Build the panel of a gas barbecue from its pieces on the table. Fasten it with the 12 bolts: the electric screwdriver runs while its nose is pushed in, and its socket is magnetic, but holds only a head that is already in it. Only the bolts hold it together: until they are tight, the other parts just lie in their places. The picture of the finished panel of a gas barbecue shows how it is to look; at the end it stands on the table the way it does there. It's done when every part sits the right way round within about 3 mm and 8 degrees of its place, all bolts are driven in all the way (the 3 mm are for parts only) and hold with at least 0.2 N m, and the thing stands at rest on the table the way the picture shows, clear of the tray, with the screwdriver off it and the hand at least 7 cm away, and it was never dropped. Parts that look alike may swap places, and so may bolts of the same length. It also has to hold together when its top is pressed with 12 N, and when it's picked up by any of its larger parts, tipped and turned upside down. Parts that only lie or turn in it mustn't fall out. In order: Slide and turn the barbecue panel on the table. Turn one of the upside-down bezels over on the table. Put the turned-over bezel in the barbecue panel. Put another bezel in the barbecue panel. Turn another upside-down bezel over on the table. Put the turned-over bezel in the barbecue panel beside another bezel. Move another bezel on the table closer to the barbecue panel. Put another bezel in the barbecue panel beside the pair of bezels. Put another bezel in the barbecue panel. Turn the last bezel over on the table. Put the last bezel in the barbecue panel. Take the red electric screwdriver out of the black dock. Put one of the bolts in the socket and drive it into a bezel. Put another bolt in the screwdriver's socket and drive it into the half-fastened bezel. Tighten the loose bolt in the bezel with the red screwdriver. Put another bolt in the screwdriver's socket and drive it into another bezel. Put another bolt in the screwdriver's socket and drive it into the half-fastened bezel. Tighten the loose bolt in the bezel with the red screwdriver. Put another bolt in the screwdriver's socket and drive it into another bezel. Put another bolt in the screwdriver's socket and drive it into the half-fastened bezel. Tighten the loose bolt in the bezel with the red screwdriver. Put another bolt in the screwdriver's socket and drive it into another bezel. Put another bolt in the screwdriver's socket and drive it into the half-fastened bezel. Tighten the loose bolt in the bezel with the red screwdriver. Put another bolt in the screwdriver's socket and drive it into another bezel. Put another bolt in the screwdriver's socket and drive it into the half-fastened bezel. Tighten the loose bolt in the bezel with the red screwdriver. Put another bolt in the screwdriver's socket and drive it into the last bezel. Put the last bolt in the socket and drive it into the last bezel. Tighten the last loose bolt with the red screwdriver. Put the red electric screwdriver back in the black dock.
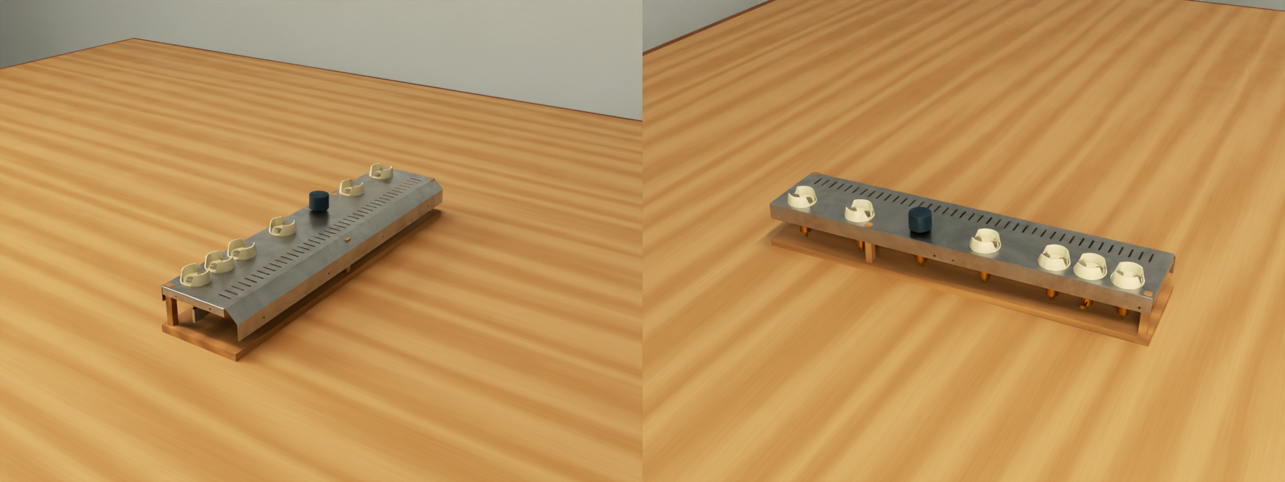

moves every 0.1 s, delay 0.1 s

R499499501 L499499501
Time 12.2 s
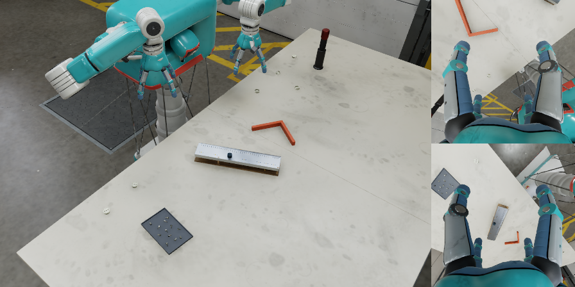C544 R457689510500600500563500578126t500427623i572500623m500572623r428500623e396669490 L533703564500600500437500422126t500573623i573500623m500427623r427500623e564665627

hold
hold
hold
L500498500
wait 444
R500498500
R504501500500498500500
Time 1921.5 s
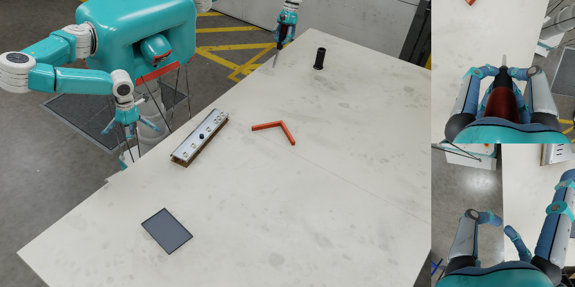C544 R430738506500600500508500400010t500489611i597500608m500512611r407500611e364661486 L574715626482594472409473469022t500519621i518500622m500483622r482500621e542657700

L537488521509477501500
L538490522509477500500
L538491521508477500500
L537492520508476499500
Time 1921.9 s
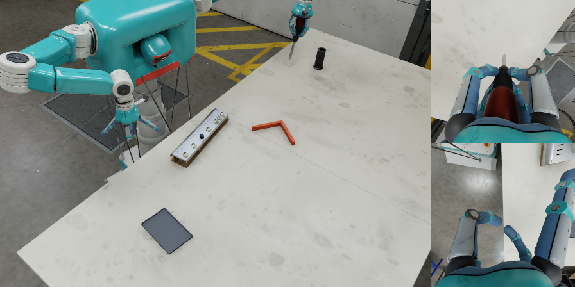C544 R430738506500600500508500400010t500489611i597500608m500512611r407500611e364661486 L591711636489597481426479436022t500519621i518500622m500483622r482500621e545658698

L536494521508476499500
L536496522507476498500
L537497522507476498500
L537498521507476498500
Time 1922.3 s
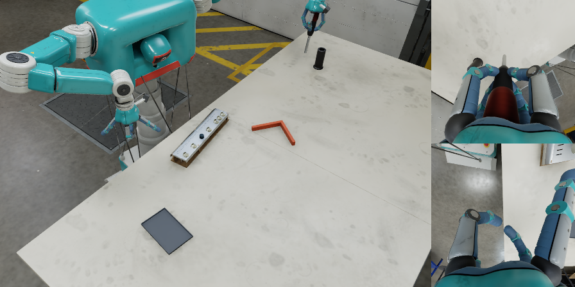C544 R430738506500600500508500400010t500489611i597500608m500512611r407500611e364661486 L608710645496599489454488412022t500519621i518500622m500483621r482500621e549660693

L537499520506476497500e513504479
L535501520506477496500
L532501519505480496500
L526501516504484497500
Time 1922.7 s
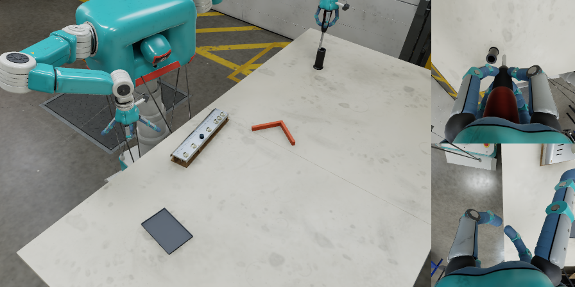C544 R430738506500600500508500400010t500489611i597500608m500512611r407500611e364661486 L624711654501600497488498401022t500519621i518500622m500483621r482500621e555662684

L518500511503489498500
L510499507502493498500
hold
L500498502
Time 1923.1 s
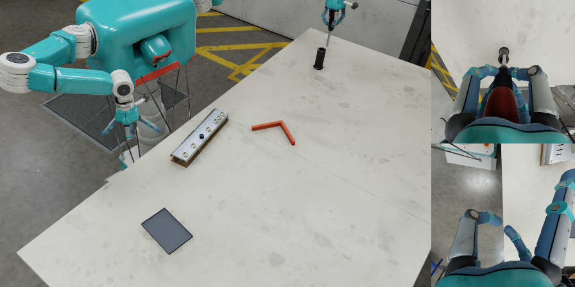C544 R430738506500600500508500400010t500489611i596500608m500512611r407500611e364661486 L631712659504600501503501400022t500519621i518500622m500483621r482500621e559665676

hold
hold
L499497500
hold
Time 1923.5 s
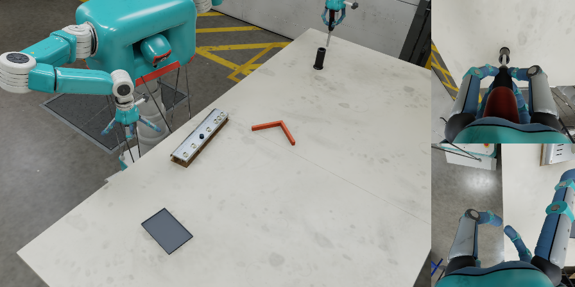C544 R430738506500600500508500400010t500489611i597500608m500512611r407500611e364661486 L631713659504600502503502400022t500519621i518500622m500483621r482500621e559665676

hold
hold
hold
hold
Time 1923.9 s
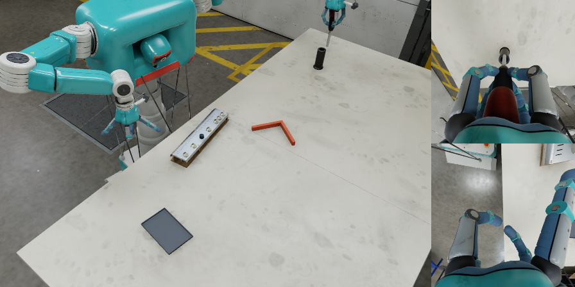C544 R430738506500600500508500400010t500489611i597500608m500512611r407500611e364661486 L631712659504600502503501400022t500519621i518500622m500483621r482500621e559665676

hold
hold
hold
hold
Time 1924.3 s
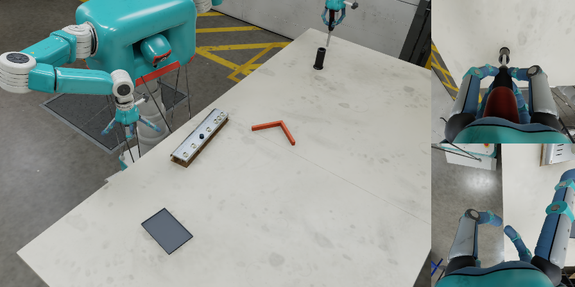C544 R430738506500600500508500400010t500489611i597500608m500512611r407500611e364661486 L631712659504600502503501400022t500519621i518500622m500483621r482500621e559665676

hold
hold
hold
Lr532500476
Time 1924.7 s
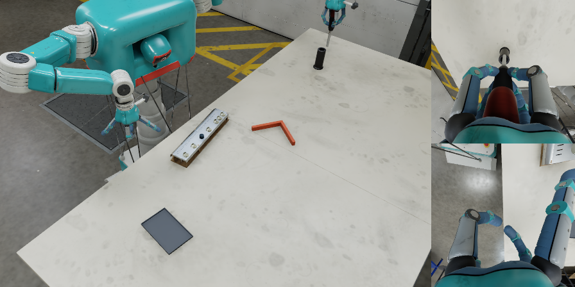C544 R430738506500600500508500400010t500489611i597500608m500512611r407500611e364661486 L631712659504600502503501400022t500519621i518500622m500483621r482500621e558665676

hold
hold
hold
hold
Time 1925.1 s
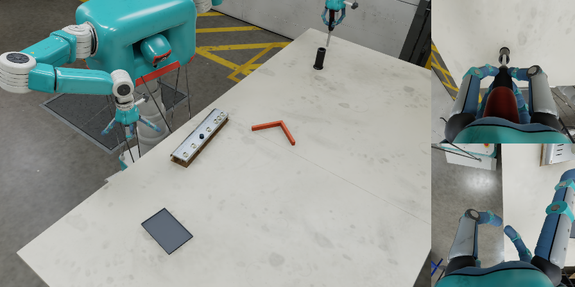C544 R430738506500600500508500400010t500489611i597500608m500512611r407500611e364661486 L631712659504600502503501400022t500519621i518500622m500483621r482500621e558665676

hold
Lt500480488
hold
hold
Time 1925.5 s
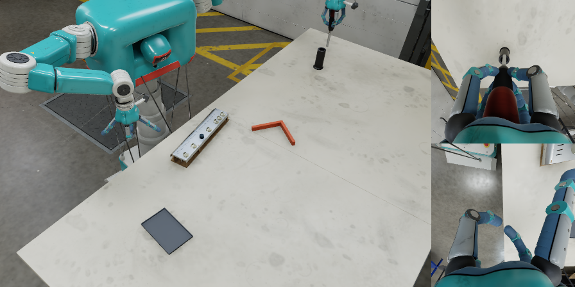C544 R430738506500600500508500400010t500489611i597500608m500512611r407500611e364661486 L631712659504600502503501400022t500519621i518500622m500483621r482500621e558665676

hold
hold
hold
hold
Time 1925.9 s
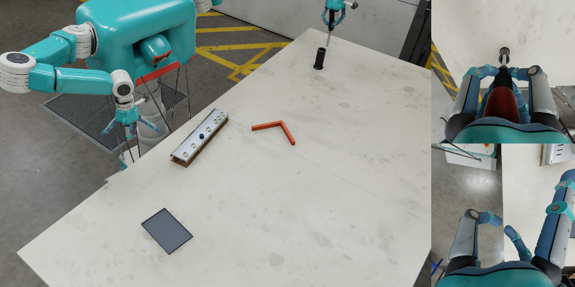C544 R430738506500600500508500400010t500489611i597500608m500512611r407500611e364661486 L631712659504600502503501400022t500519621i518500622m500483621r482500621e558665676

hold
hold
hold
hold
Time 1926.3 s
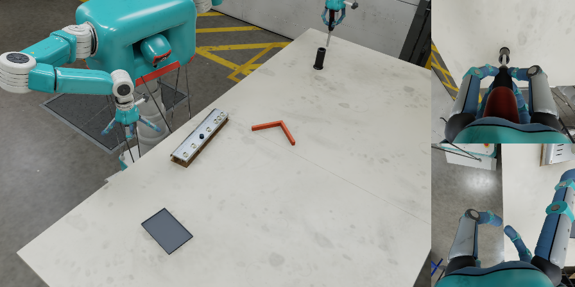C544 R430738506500600500508500400010t500489611i597500608m500512611r407500611e364661486 L631712659504600502503501400022t500519621i518500622m500483621r482500621e558665676

L497499503i468500477
L495501505
L493505507
L491511509
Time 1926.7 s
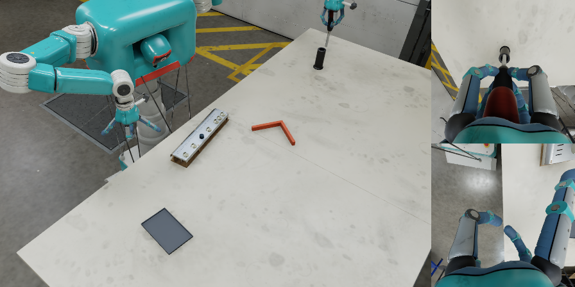C544 R430738506500600500508500400010t500489611i597500608m500512611r407500611e364661486 L630714660505600502503501400022t500519621i518500622m500483621r482500621e558664678

L492519508
L495525505
L498529502
L499529501
